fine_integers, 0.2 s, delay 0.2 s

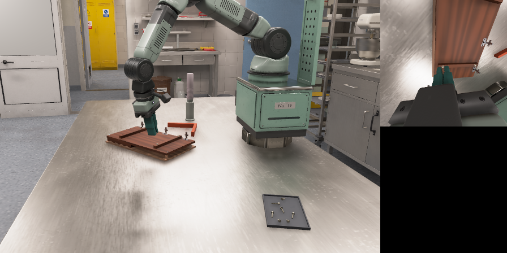R 460 91 89, -18 -14 -97, -50 -84 21, 6. Camera 513 1210 443, -16 -94 -29, -99 16 0
45974,9130,8938,28453,-7881,-1983,602

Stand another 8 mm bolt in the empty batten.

52105,1645,8169,29135,-10212,-4381,321
